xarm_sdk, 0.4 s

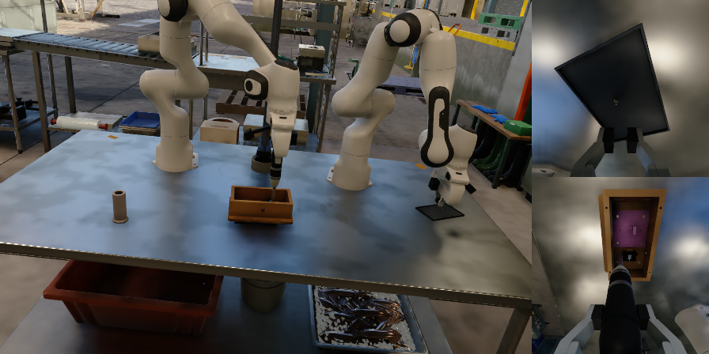R 435 55 989, 0 1 -100, -99 -10 -1, 34. L 242 660 806, -3 -7 -100, 100 4 -4, 14. Camera 1668 51 1460, -91 -2 -40, -6 99 9
right.set_servo_cartesian([435.1, 55.3, 988.9, -179.7, 0.5, -84.2])
right.set_gripper_position(359)
left.set_servo_cartesian([242.2, 659.6, 806.4, -177.9, 4.1, 92.2])
left.set_gripper_position(145)

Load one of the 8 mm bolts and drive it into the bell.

right.set_servo_cartesian([435.0, 55.5, 990.0, -179.7, 0.5, -84.2])
right.set_gripper_position(259)
left.set_servo_cartesian([233.0, 666.9, 784.7, -179.1, 2.1, 86.0])
